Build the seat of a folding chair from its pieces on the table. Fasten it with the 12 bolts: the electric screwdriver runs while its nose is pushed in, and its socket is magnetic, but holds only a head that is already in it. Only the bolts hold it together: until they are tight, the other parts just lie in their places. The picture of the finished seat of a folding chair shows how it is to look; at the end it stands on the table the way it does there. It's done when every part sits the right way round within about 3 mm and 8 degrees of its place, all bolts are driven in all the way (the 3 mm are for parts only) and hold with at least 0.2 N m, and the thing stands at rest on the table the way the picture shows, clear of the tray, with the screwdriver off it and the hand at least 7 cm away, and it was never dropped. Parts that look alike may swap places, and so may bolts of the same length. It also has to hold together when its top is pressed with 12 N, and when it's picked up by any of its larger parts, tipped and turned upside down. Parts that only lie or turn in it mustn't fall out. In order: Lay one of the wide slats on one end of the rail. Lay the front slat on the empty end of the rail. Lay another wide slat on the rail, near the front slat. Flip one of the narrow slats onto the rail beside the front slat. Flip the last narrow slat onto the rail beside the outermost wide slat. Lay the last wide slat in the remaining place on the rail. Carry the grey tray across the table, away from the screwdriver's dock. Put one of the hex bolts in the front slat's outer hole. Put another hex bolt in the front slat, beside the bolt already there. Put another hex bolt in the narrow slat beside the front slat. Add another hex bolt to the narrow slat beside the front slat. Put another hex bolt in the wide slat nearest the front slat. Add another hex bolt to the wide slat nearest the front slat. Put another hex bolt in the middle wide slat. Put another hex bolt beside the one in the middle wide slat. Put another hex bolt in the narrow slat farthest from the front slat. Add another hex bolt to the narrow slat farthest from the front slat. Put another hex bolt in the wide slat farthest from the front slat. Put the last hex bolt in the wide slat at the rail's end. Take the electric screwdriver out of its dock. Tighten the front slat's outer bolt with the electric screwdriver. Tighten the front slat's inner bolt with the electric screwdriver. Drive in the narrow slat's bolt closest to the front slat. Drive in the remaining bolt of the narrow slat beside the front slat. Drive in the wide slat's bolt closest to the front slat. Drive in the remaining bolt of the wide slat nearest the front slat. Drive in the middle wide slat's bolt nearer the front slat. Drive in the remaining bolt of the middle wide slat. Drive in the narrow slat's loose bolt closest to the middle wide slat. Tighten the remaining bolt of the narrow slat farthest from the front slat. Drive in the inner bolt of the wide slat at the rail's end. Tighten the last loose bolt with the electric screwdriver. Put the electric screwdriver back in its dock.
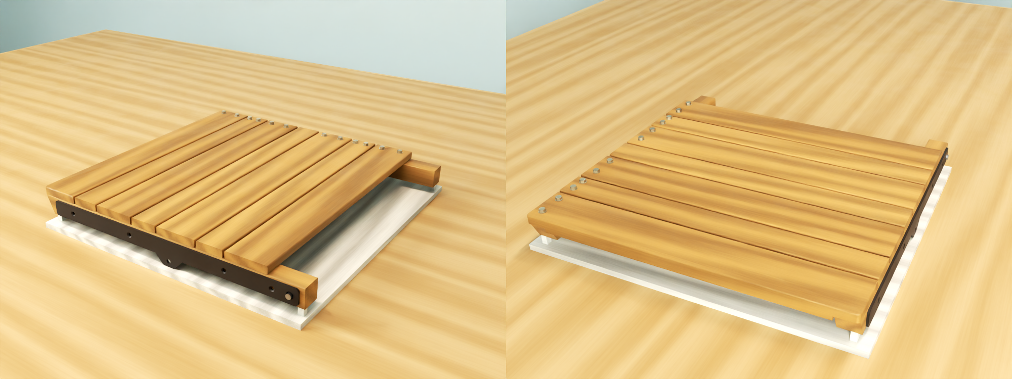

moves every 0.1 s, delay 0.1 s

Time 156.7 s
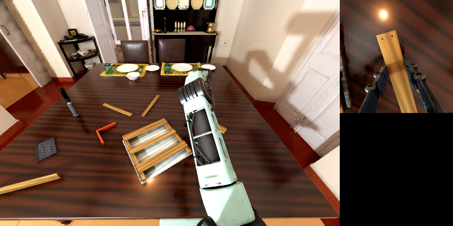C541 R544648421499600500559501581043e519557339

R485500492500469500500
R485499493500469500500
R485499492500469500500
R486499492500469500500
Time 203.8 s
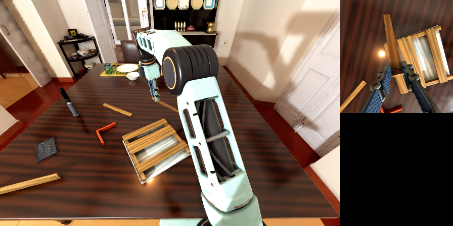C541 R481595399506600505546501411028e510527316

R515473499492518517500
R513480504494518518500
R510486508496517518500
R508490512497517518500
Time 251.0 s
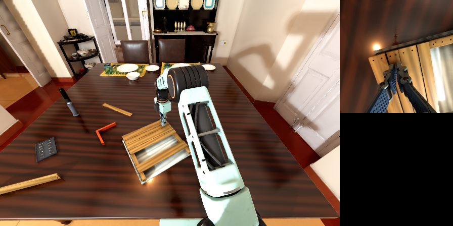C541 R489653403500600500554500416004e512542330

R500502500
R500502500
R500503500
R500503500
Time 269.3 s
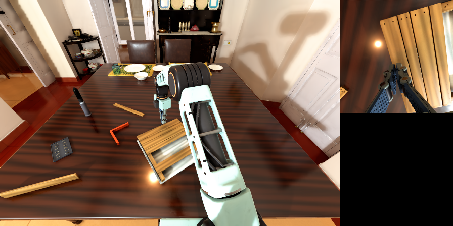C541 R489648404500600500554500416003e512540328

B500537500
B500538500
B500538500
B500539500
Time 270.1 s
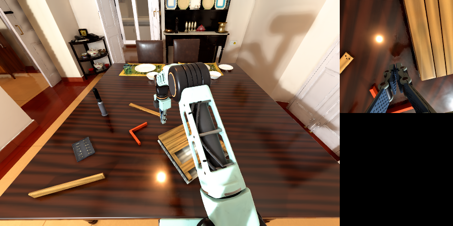C541 R489648404500600500554500416003e514540328

B500538500
B501537499
R500500500 B500535499
B500534500
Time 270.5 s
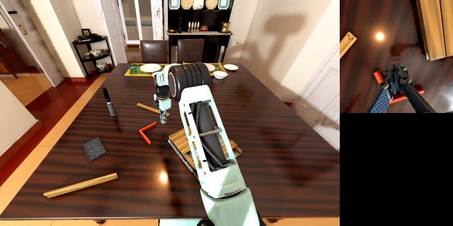C541 R489648404500600500554500416003e512540328

B500531501
B500530500
B500528500
B500525500
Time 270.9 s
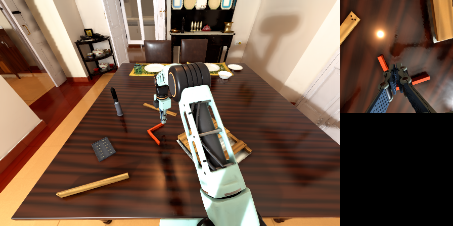C541 R489648404500600500554500416003e512540328

B500522500
B500519500
B500516500
B500513500
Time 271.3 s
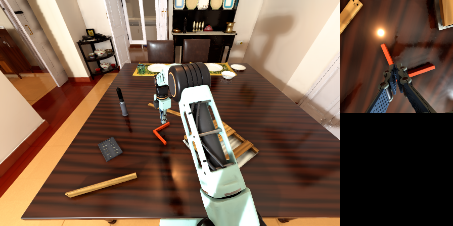C541 R489648404500600500554500416003e512540328

B500510500
B500506500
hold
hold
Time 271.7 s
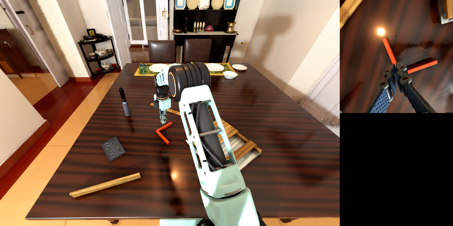C541 R489648404500600500554500416003e512540328

hold
hold
hold
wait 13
R501500501500504501540
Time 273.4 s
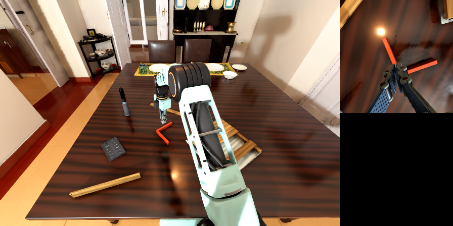C541 R489648404500600500554500416003e512540328

R504500503501510502540
R507500505501517503540
R508500507502524505531
R509501509501528506500
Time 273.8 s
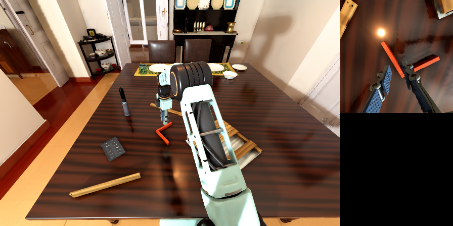C541 R491648406496600502537503407036e513540328

R510500509501530507500
R510501508500530507500
R511500508500529507500
R511500508499529507500
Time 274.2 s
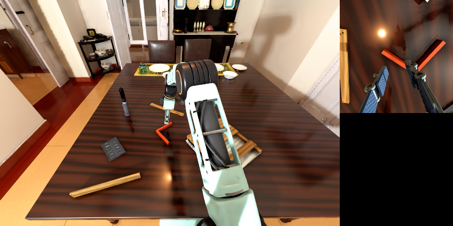C541 R496648410487599507487505401045e517538328

R510500509498529508500
R510500509498529508500
R510500509497529508500
R511500509497529509500
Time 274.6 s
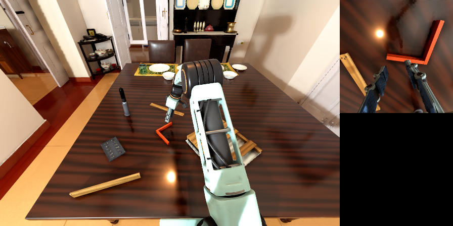C541 R500648414480597511446498416045e521538329

R510500509496528509500e506502502
R510500509495528510500
R510500509495528510500
R511501508494528510500
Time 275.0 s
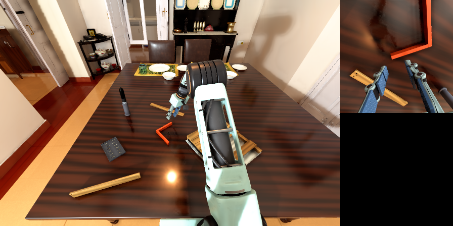C541 R505648418471595515417483447045e525540331

R510500508494528510500
R510500509493527510500
R510500508493527511500
R511500508492527511500
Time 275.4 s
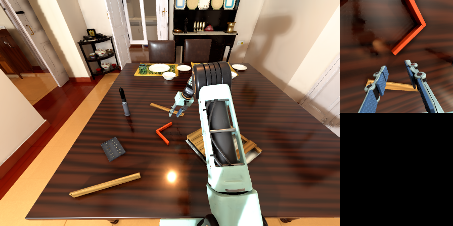C541 R510648422464591519407465488045e529541332

R510500508492526511500
R510500509491526512500
R510500508490526512500
R510500508490526512500e506507505
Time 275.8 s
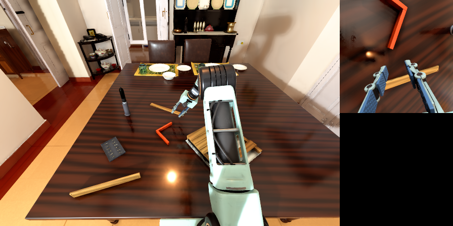C541 R514648425456587522417451529045e533544334

R510500508489525513500
R510500509489525513500
R511500509489525513500
R510500509488524513500
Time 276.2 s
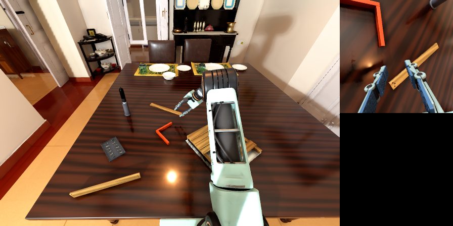C541 R519648429449582526446446564045e536547336

R510500509487524514500
R510500509487523514500
R510500508487523514500
R511500508486522514500
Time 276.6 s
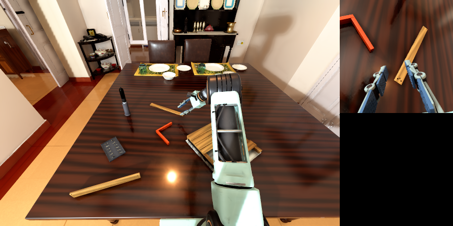C541 R523648433442576529484454587045e541552338

R510500508485522515500
R511500509485522515500
R510501509485521515500
R509500508485519514500
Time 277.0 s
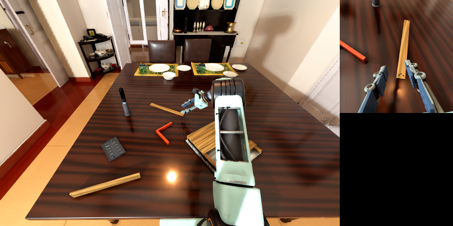C541 R527648436437571531517473595045e545556340

R508500507486517513500
R507500506489514511500
R505500505492510508500
R503500503495506504500
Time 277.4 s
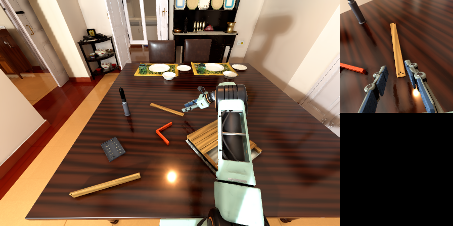C541 R531649438432565534543499590045e550563341

hold
hold
hold
hold
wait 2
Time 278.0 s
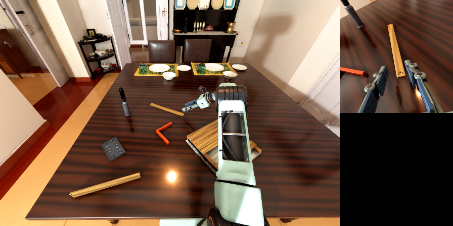C541 R531649439432565534545501589045e551563341

hold
hold
R500500500500500501500
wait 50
R499504501500500500493
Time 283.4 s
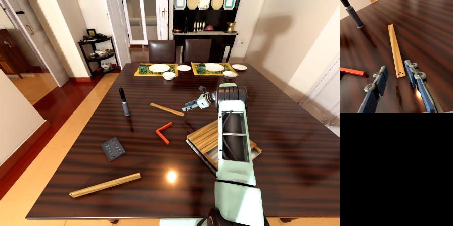C541 R531649439431564534545501589045e551563341

R495513503
R492522505
R491529506
R494529505
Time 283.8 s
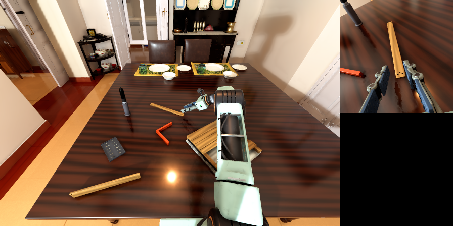C541 R529655440431564534545501589038e551567343

R497524503e497517504
R499517501
R500511500
R500507500
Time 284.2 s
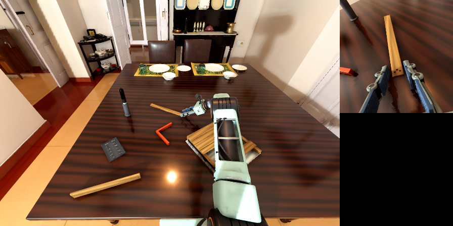C541 R527666441431564534545501589038e550578345

R500503500
hold
R500502500
hold
hold
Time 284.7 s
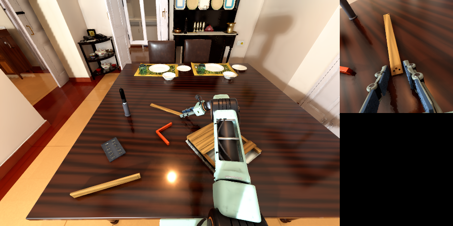C541 R527666441431564534545501589038e550578345

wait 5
R500501500
R500500500500500500462
hold
hold
hold
hold
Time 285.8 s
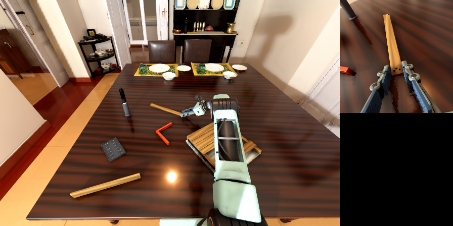C541 R527667441431564534545501589028e550578345

hold
hold
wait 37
R500498500
R500488499
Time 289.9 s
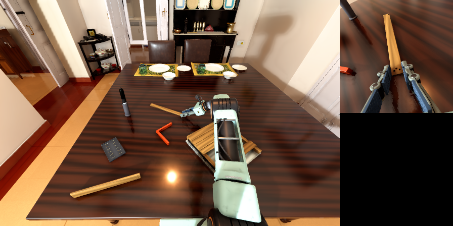C541 R527666441431564534545501589028e550577345

R499477497499499499500
R497466491498497495500
R495459484496494492500
R494455477495492490500
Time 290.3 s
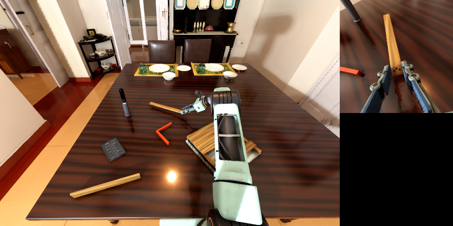C541 R526653438434569530542500591028e546564342

R493455474494490488500
R492455473494490486500e472465485
R492456473494489485500
R491455474495488484500
